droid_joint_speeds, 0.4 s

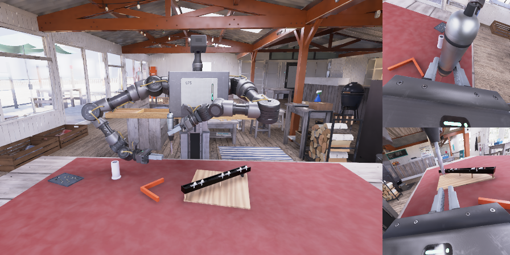R joints 27 71 -107 114 32 38 -147, 268 -234 94, 34 94 -1, 94 -34 0, 11. L joints 75 7 -94 127 -29 -30 -92, 288 -176 241, -7 -87 -49, -100 8 0, 35. Torso joints 742. Base. Camera 1359 -188 527, -96 11 -24, 11 99 0

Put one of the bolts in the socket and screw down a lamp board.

[0.27, -0.21, -0.01, 0.49, -0.29, -0.91, -0.15, 0.90, -0.02, 0.56, 0.03, 0.31, 0.02, 0.20, -0.16, 1.00, -0.003, 0.000, 0.000, 0.000]
